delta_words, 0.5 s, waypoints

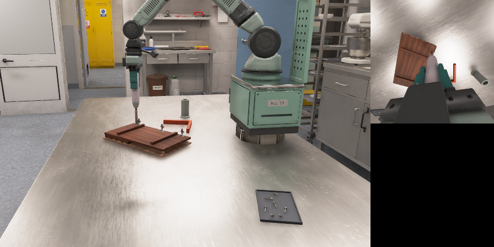R -208 243 1351, -1 100 0, 7 0 100, 32. Camera 443, 0 29 96, 100 0 0

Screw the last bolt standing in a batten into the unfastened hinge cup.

R down 5 tipaway 0 close 32
